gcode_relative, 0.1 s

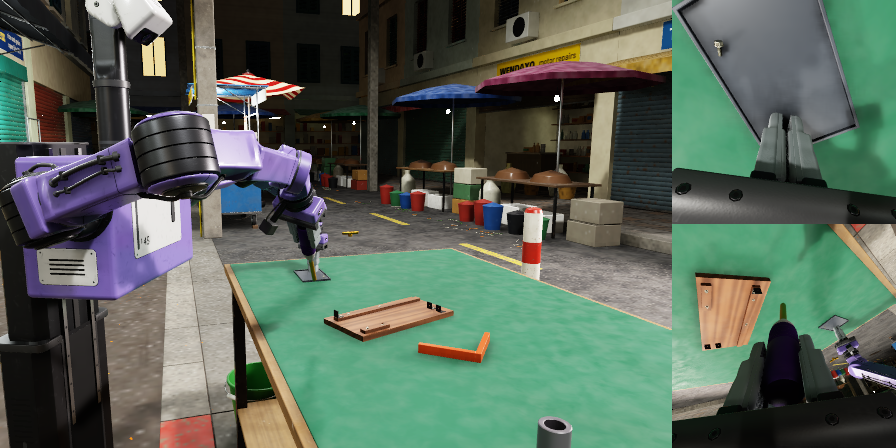R 404 122 1006, 2 68 -74, -94 27 22, 31. L 304 783 775, 0 0 -100, -98 20 0, 6. Base. Camera 603 -950 1203, -12 98 -15, 99 12 0

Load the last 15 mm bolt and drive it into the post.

T1 G91 G1 X0.0 Y0.0 Z0.0 A0.0 B0.0 C0.0 S21.6
T2 G91 G1 X0.2 Y-0.4 Z0.0 A0.0 B0.0 C0.0 S6.5
